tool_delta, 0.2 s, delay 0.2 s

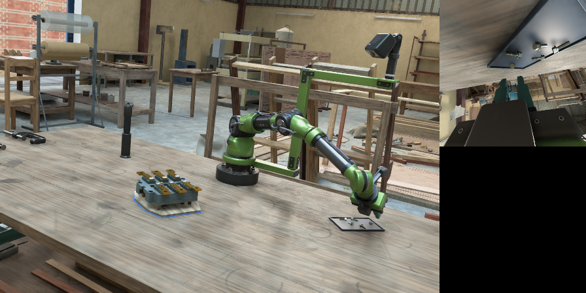R 543 480 1324, 49 62 61, -78 0 62, 20. Camera 532, 2 23 97, 99 -10 0

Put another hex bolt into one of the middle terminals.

R503499501501500501500
